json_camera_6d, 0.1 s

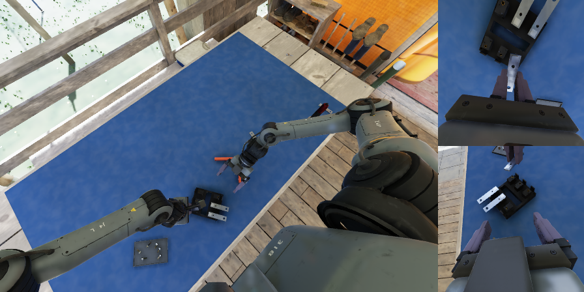R 40 158 779, -54 72 44, -69 -67 26, 94. L -135 270 747, 9 29 95, 7 95 -29, 19. Base. Head -43 69. Camera 890, 0 -36 -93
{"right": {"position": [0.040, 0.158, 0.779], "rotation": [-0.485, 0.159, -0.860, -0.689, -0.675, 0.264], "gripper": 0.094}, "left": {"position": [-0.135, 0.270, 0.747], "rotation": [0.994, -0.094, -0.062, 0.071, 0.953, -0.295], "gripper": 0.019}, "base": [0.000, 0.000, 0.000], "head": [-0.759, 1.200]}

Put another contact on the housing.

{"right": {"position": [0.040, 0.158, 0.779], "rotation": [-0.485, 0.159, -0.860, -0.689, -0.675, 0.264], "gripper": 0.094}, "left": {"position": [-0.138, 0.272, 0.757], "rotation": [0.987, 0.142, -0.072, -0.158, 0.929, -0.335], "gripper": 0.008}, "base": [0.000, 0.000, 0.000], "head": [-0.759, 1.200]}
